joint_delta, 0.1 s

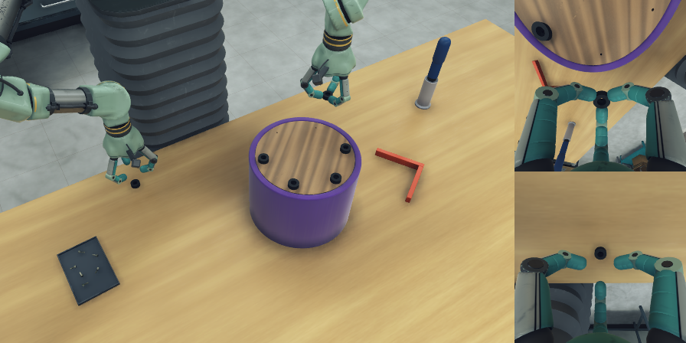R joints 75 41 -131 126 -155 71 23, 292 -208 56, 0 0 -100, -50 -86 0, 43, tips 0 -30 133, 26 15 133, -25 15 133. L joints 84 47 -93 104 -127 101 -93, 485 243 245, -1 0 -100, -50 -86 0, 20, tips 0 20 132, 15 -6 132, -16 -6 131. Torso joints 481. Base. Camera 1130 -340 973, -56 34 -76, 51 86 0

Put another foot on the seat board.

R500500500501500500500501t500500500i499500500m501500499 L497435502453498500518485t500497498i495502497m504502498 B500500500
